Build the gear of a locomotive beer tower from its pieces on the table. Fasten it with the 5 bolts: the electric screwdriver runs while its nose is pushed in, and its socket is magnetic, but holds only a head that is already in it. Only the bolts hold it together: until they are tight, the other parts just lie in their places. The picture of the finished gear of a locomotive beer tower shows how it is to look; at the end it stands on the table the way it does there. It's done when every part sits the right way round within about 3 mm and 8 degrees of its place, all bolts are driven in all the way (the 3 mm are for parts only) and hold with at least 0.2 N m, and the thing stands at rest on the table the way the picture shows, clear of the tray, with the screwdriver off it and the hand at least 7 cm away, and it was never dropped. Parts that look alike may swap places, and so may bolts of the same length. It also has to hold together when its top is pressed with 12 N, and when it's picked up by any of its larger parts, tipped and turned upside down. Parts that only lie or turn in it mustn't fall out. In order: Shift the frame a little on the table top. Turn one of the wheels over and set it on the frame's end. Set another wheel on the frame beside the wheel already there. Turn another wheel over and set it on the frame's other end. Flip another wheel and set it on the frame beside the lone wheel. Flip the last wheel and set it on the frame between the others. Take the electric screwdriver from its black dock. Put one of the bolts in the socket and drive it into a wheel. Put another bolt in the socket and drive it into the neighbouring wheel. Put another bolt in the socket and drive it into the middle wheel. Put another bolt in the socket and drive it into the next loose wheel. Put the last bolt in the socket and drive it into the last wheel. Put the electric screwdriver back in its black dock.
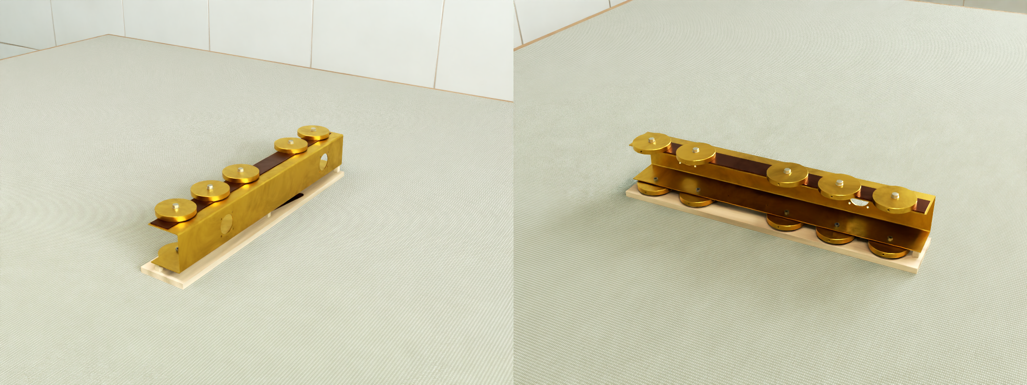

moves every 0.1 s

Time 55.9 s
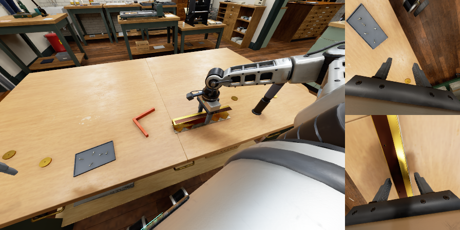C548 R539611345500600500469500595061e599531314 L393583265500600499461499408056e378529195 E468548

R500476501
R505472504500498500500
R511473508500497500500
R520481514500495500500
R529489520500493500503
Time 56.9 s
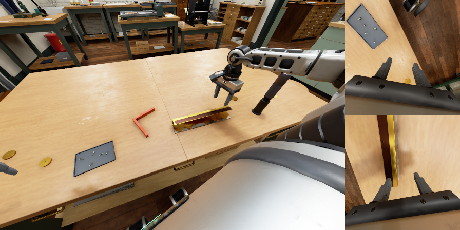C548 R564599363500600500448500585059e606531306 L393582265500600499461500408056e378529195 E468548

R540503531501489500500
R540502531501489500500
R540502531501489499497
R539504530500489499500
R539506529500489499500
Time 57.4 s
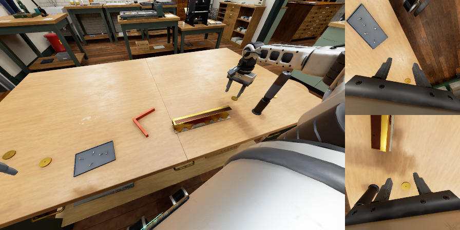C548 R585600379500600500432500573056e602531311 L393582265500600499461500408056e378529195 E468548

R534510525501491500500
R526516519501493500500
R516520512500495499500e484503515
R508521506
R503517502
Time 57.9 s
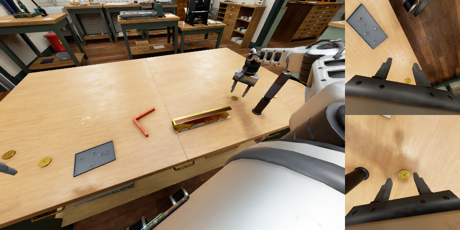C548 R597608388500600500424500565056e593533319 L393582265500600499461499408056e378529195 E468548

R501513500
R500507500
hold
hold
hold
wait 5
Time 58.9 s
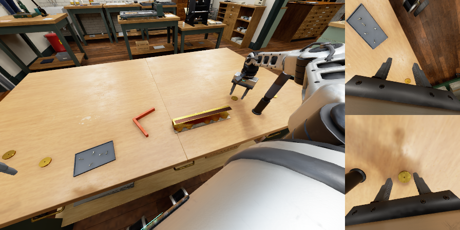C548 R597612388500600500424500565056e592534320 L393582265500600499461500408056e378529195 E468548

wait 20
R500501501
R500503502
R500505504500499500503
R501508505
R501510505501500500493
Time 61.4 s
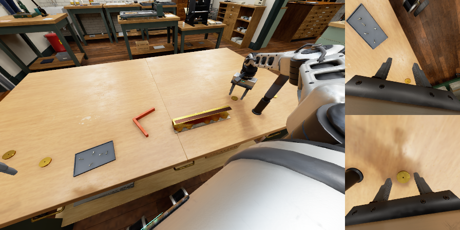C548 R598614389500600500424500564059e590535322 L393582265500600499461500408056e378529195 E468548

R501511503
R501510502
R500507501
R500504500
hold
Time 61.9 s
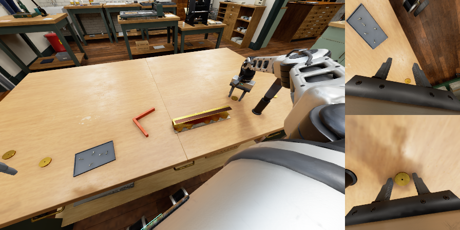C548 R598618390500600501424500565052e587538323 L393582265500600499461500408056e378529195 E468548

hold
R500501500499500500460
R500501500499500500460
R500501500500500500460
hold
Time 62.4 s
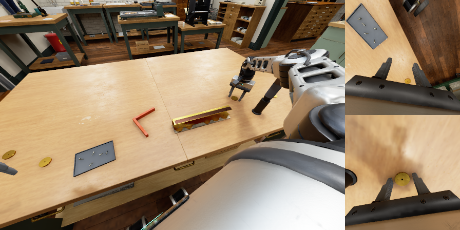C548 R598618390500600500424500565041e587538324 L393582265500600499461500408056e378529195 E468548

hold
R500501500500500500490
R500501500500500500490
R500501500500500500490
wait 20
R500497500 L504499503502500498500
R501491499 L510498507504499494500
R501480499 L519497513508498487500
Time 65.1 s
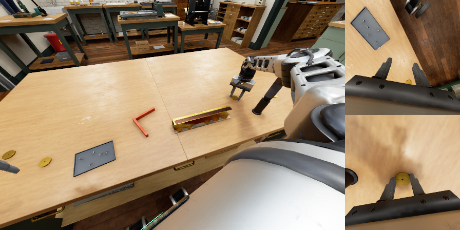C548 R598617390500600500424500565038e588537323 L395582266504600502461504408056e378529195 E468548

R501470499 L528495520512497481500
R497464498499501501500 L536494526515497475500
R494462495499502502500 L542493529516497471500
R484468491497503504500 L544492530517497470500
R474476485495505506500 L544490530517497469500e500510500
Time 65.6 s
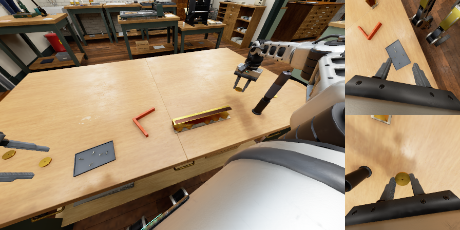C548 R595599388497600498425499567038e595530318 L414579280546584528477542412056e378533193 E468548

R463484480493507509500 L543488530517497469500
R457490476492509511500 L542486529516497469500
R454493473491510511500 L542486528516498468500
R453494473490510511500 L541486528516498468500
R453492473490510511500 L536487527515498471500
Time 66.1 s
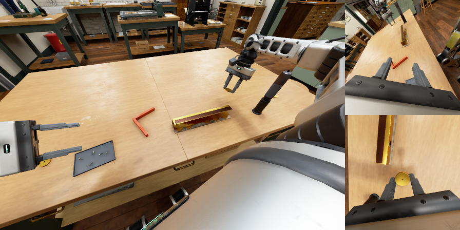C548 R573593376479597487438497578038e600530313 L437571295580535549513569428056e378544198 E468548

R453490472489509511500 L531488524513499474500
R453490472489509511500 L522491518510499480500
R452490472488509511500 L514494511507499487500e507522510
R453491472488509511500e501497499 L507496505504500493500
R454492473488509510500 L503499501501500497500
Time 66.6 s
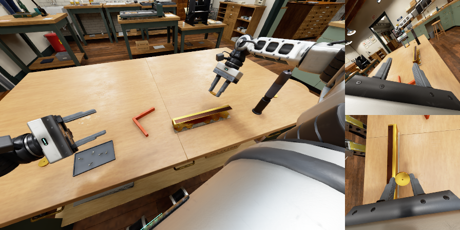C548 R548588361458587474451503587038e602530311 L447567303585500553537571440056e382558205 E468548

R454493474487509510500
R453493474487508510500
R452491474487507510500 L500499500
R452490473486507509500
R452491473486507509500
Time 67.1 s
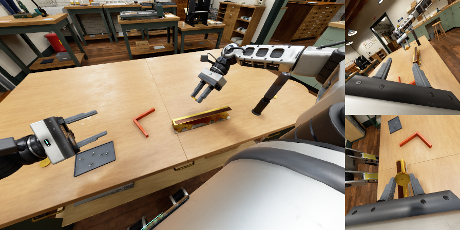C548 R523584347440570462463517591038e600531313 L448568303585500553537571440056e383559205 E468548

R453491474486507509500e492498508
R454490474485507508500 Le499503500
R454490474485506508500e488498511
R455490474485506508500 Le499503500
R456487475486506508500e485496513
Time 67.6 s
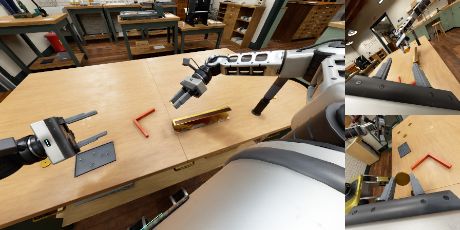C548 R498579333426549454469536588038e595532318 L448568303585500553537571440056e383559205 E468548

R456490474485505508500 Le499503500
R454488475485504508500e478500517
R454492474484503507500
R454489475485503507500
R456492475484503507500
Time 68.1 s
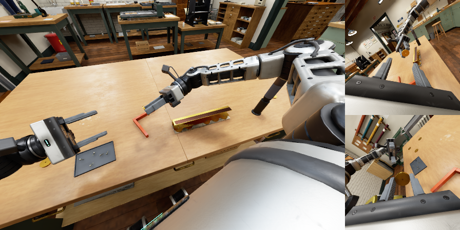C548 R474573319418525448468555577038e583534326 L448568303585500553537571440056e383559205 E468548

R456490476484503507500e470516514
R459491477485502507500
R464492480487502506500
R473494486490501505500
R482496491494501503500
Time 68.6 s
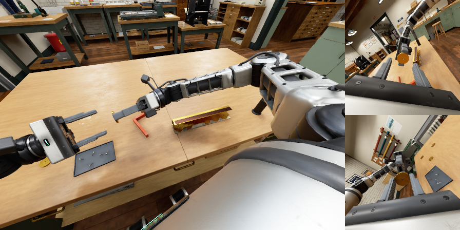C548 R454568308415503447463569562038e569543332 L448568303585500553537571440056e382558205 E468548

R491498495497501501500
R497499498
hold
hold
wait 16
L501500501
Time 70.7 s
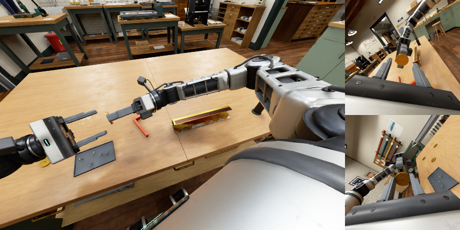C548 R452568306415500448463571561038e567545332 L448568303585500553537571440056e382558205 E468548

L503500502
L505500504
L508500505500500500497
L509500506500500500507
L509499506
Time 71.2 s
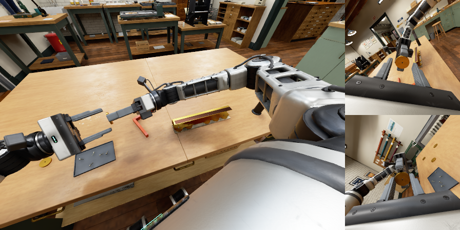C548 R452568306415500448463571561038e567545332 L451567306585500552537571440053e383559208 E468548

L507499505
L504500503
L502500501
L501500500
hold
L500500500500500500460
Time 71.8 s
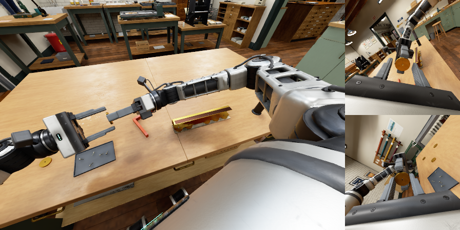C548 R452568306415500448463571561038e567545332 L453567307585500553537571440053e383560210 E468548

L500500500500500500460
L500500500500500500460
L500500500500500500490
L500500500500500500490
L500500500500500500490
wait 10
R500500500500500500518
hold
hold
hold
hold
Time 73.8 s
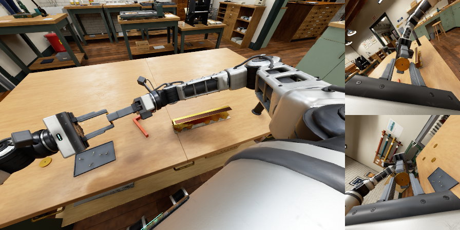C548 R452568306415500448463571561052e567545332 L453567307585500553537571440038e383560210 E468548

hold
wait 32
R503500501
R507500504 L499500499
R515500509 L498500499
R523501514501500499500 L497499498
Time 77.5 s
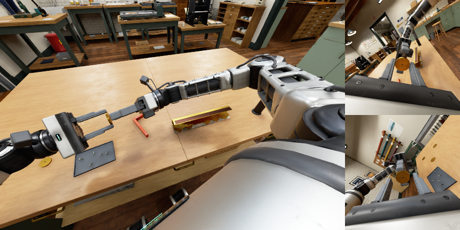C548 R455568308415500448463571561056e570544331 L453567307585500552537571440038e383560210 E468548

R529503517503500495500 L497500498498500501500
R533504518506499491500 L497502499496500501500
R535507519510499485500 L497504500490499502500
R535510520513500478500 L499507502483498504500
R535511519516500474500e517464491 L502509504477497506500
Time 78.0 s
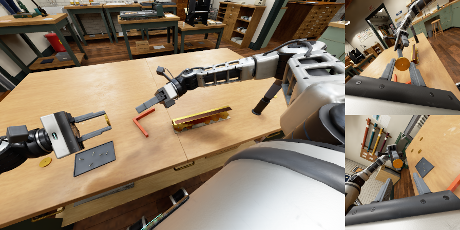C548 R473571318418526449479568570056e583532326 L451569306584511553536562430038e381554210 E468548

R535513518517499473500 L504511505472496507500
R535514518517499472500 L505512506469494508500
R535515520518500472500e506483493 L504514505469492509500
R535511522518500472500e503489495 L502512505470490509500e506441531
R537510522518500471500 L502511505470488510500
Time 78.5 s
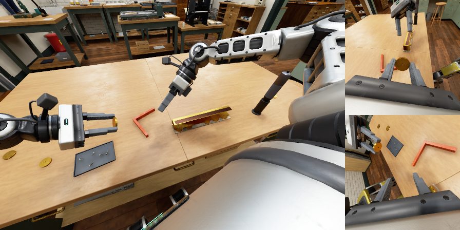C548 R492577328444576466508546589056e588520322 L454576309574550546539524411038e380527224 E468548

R539508523518500471500e497488500 L501509506471486511500
R540509522518500471500 L501510505472484511500
R537508520516500473500 L501510504474482512500
R532506517514499477500 L501510505475481513500
R524504513511499482500e493498504 L501509505477480513500
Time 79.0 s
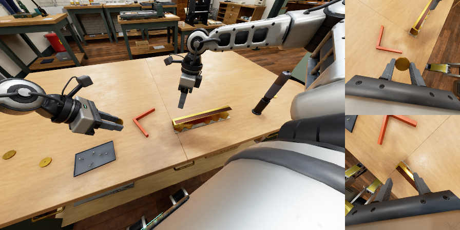C548 R511581339488599493522510597056e586515323 L454581312547583530563492423038e399496243 E468548

R515503509508499488500 L501509505478479514500
R508502504504500493500 L500508504480479515500e550481528
Re499501502 L501508504481478516500e542493525
R500500500 L501507503484479516500e535502523
L501506503487481515500e529506520
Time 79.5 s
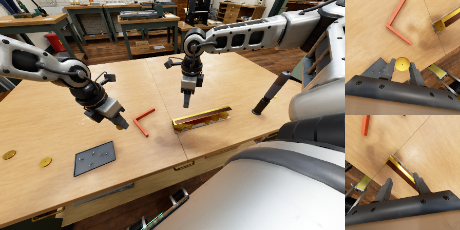C548 R516582342500600500523500597056e585516324 L454586314513599509590492457038e424487257 E468548

L501504502491485511500e520507515
L501503501494490507500
L500501501497495504500e507504505
L500500501499498502500
hold
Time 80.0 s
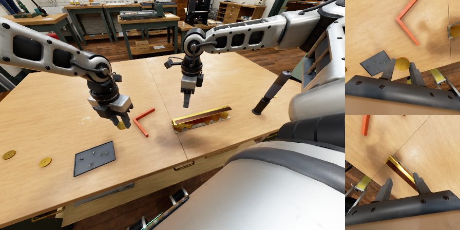C548 R516582342500600500523500597056e585516324 L454587315500600500596500473038e430490262 E468548

hold
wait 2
B500500498
R504500500 L502500501500501500500 B500500490
R511500499500502500500 L508500504500502500500 B500500476
R519500498500505500500 L516500508500504500500 B500500460
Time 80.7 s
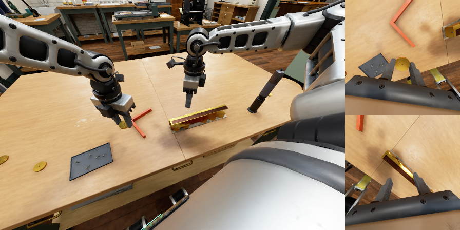C548 R519582342500600500525500597056e585516324 L457587316500600500596500471038e431490261 E468548

R525500497500506500500 L520500510500506500500 B500500447
R526500496500506500500 L521500509500507500500 B500500437
R523500495500505500500 L518499508500506500500 B500500430
R517500497500504500500 L514500505500504500500 B500500427
R510500498500503499500 L509500504 B500500428
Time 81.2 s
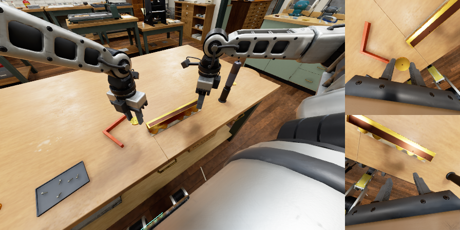C548 R530582340499600500534500594056e595522317 L466587320500600499592500462038e435494264 E468548

B500500433
R497500500500499500500 L497499499 B500500441
R490500502500497500500 L491500496500498500500 B500500452
R484500503500496500500 L486500494500496500500 B500500465
R478500504500495500500 L482500493500495500500 B500500480
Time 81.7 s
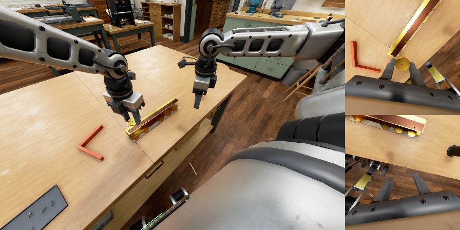C548 R526582341499600500530500595056e594521318 L462587319500600500594500465038e435493265 E468548

R474500503500494500500 L480499491500494500500
R475500503500494500500 L480500490500494500500
R481500502500496500500 L484500492500495500500
R490500501500498500500 L492500496
R496500500 L497499498
